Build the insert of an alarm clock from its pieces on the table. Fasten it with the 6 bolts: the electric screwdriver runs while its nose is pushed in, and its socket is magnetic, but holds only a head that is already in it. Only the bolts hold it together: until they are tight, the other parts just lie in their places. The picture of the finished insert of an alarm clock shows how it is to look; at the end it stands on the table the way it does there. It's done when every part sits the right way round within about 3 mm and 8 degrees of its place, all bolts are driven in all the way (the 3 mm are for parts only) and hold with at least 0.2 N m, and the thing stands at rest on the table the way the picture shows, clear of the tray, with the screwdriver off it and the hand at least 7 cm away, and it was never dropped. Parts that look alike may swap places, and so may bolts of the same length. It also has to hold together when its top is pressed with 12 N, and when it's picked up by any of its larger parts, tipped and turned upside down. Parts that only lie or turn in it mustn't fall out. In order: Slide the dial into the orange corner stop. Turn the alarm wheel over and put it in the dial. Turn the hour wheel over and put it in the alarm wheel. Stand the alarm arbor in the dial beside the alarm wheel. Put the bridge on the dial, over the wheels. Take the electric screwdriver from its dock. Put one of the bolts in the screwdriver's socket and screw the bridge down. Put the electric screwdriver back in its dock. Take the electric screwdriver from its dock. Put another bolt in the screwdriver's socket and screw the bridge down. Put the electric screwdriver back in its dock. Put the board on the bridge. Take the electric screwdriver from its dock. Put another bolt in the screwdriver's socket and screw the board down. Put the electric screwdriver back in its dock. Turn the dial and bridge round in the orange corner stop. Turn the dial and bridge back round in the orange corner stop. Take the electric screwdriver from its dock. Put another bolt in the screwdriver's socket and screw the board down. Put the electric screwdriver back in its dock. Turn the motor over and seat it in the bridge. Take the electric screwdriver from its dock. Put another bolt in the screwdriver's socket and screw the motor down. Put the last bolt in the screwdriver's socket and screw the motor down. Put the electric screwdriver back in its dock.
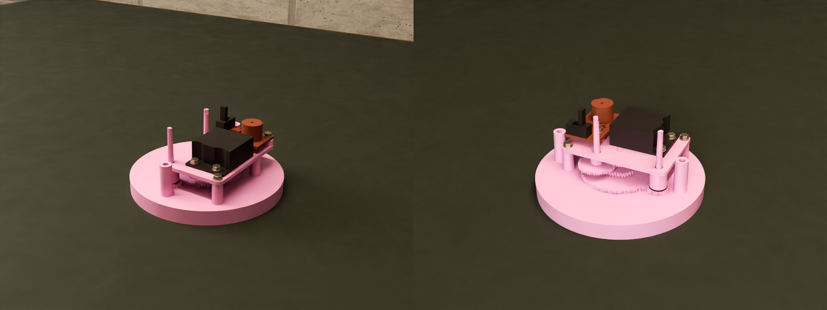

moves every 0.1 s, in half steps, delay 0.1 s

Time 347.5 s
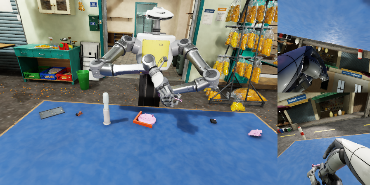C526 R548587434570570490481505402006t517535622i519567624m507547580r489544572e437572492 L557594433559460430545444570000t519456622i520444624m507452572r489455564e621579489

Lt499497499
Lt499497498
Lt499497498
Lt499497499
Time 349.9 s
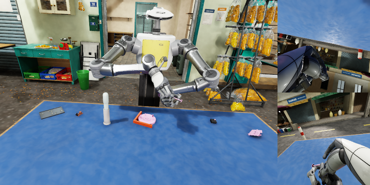C526 R548587434570570490481505402006t517535622i519567624m507547580r489544572e437572492 L557594433559460430545444570000t519456622i520444624m507452572r489455564e621579489

Lt499496499
Lt499496499
R503504502 Lt499496499
R508516503 Lt499497498
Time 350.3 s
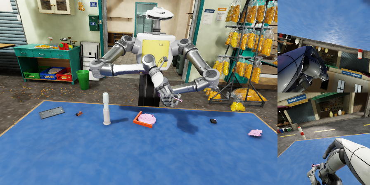C526 R548587434570570490481505402006t517535622i519567624m507547580r489544572e437572492 L557594433559460430545444570000t519455622i519444624m507452572r489455564e621579489

R512520504500498500500 Lt499497498
R509512504 Lt499497498i501504498
R505504503 Lt499496499
L500498503t499496499
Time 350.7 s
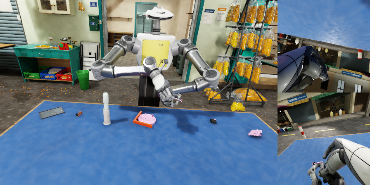C526 R550590434570570491482505402006t517535622i519567624m507547580r489544572e438574492 L557594433559460430545444570000t519456622i520444624m507452572r489455564e621579489

Lt498496499
Lt498497499
Lt498497498
Lt498497498
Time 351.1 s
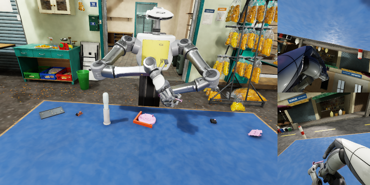C526 R550590434571570490482505402006t517535622i519567624m507547580r489544572e438575492 L557594433559460430545444570000t519455622i520444624m507452572r489455564e621579489

Lt498497499
Lt498496499
Lt498496499
Lt498496499
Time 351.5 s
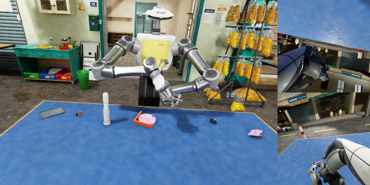C526 R550590434571570490482505402006t517535622i519567624m507547580r489544572e438575492 L557594433559460430545444570000t519455622i520444624m507452572r489455564e621579489

Lt498497499
Lt498497499
Lt498497499
Lt498497499
Lt498497499
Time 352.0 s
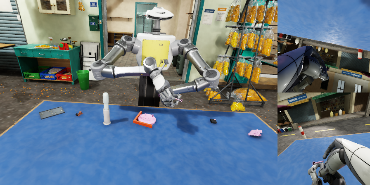C526 R550590434571570490482505402006t517535622i519567624m507547580r489544572e438575492 L557594433559460430545444570000t519455622i520444624m507452572r489455564e621579489

Lt498497499
Lt498497499
Lt498497499
R506502499502498504500 Lt498497499
R510506497503496507500 Lt498497499
R512506496 Lt498497499
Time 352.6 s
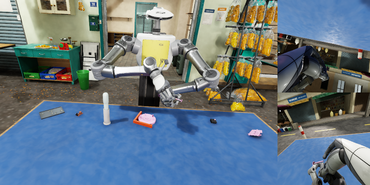C526 R550591434570571491482506402006t517535622i519567624m507547580r489544572e439574492 L557594433559460430545444570000t519455622i520444624m507452572r489455564e621579489

R511506498 Lt498497499
R506502502 Lt498497499
Lt498497499
Lt498497499
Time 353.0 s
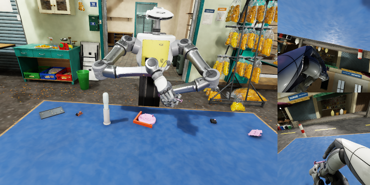C526 R553592433569572493483506402006t517535622i519567624m507547580r489544572e441574491 L557594433559460430545444570000t519455622i520444624m507452572r489455564e621579489

Lt498497499
Lt498497499
Lt498497499
R500500503 Lt498497499
Lt498497499
Lt498497499
Lt498497499
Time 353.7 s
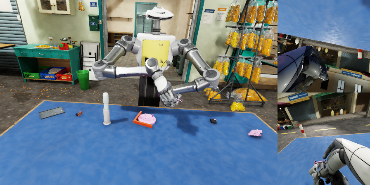C526 R553592433569572493483506402006t517535622i519567624m507547580r489544572e441574491 L557594433559460430545444570000t519455622i520444624m507452572r489455564e621579489

Lt498497499
Lt498497499
Lt498497499
Lt498497499
Lt498497499
Lt498497499
Lt498497499
Lt498497499
Lt498497499
Lt498497499
Lt498497499
Lt498497499
Lt498497499
Lt498497499
Lt498497499
Lt498497499
Lt498497499
Lt498497499
Lt498497499
Lt498497499
Lt498497499
Lt498497499
Lt498497499
Lt498497499
Lt498497499
Lt498497499
Lt498497499
Lt498497499
Lt498497499
Lt498497499
Lt498497499
Lt498497499
Lt498497499
Lt498497499
Lt498497499
Lt498497499
Rt501504500i500496500 Lt498497499
Rt501505500i500495500 Lt498497499
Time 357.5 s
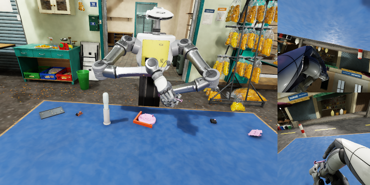C526 R553592433569572493483506402006t517535622i519567624m507547580r489544572e441574491 L557594433559460430545444570000t519455622i520444624m507452572r489455564e621579489

Rt501505500 Lt498497499
Rt501505500i501495500 Lt498497499
Rt501505500i501495500 Lt498497499
Rt501505500i501495500 Lt498497499
